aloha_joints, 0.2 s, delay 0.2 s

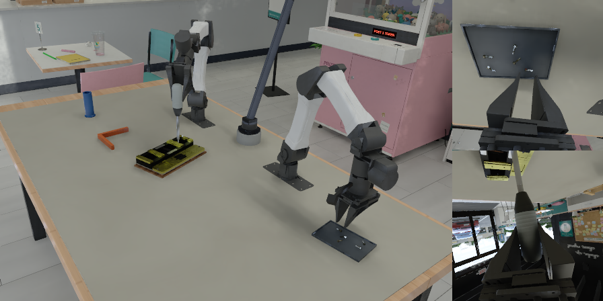R joints 46 -27 121 26 90 0, 295 -56 222, 60 63 -50, -72 69 0, 37. L joints -82 13 109 58 90 97, 148 615 37, 0 0 -100, -1 -100 0, 27. Camera 965 1171 723, -52 -72 -45, -82 58 3
[-1.431, 0.227, 1.909, 1.006, 1.572, 1.702, 0.36, 0.803, -0.472, 2.117, 0.447, 1.566, -0.006, 0.49]

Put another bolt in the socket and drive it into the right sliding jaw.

[-1.429, 0.243, 1.948, 0.948, 1.567, 1.680, 0.35, 0.803, -0.462, 2.117, 0.445, 1.566, -0.006, 0.36]
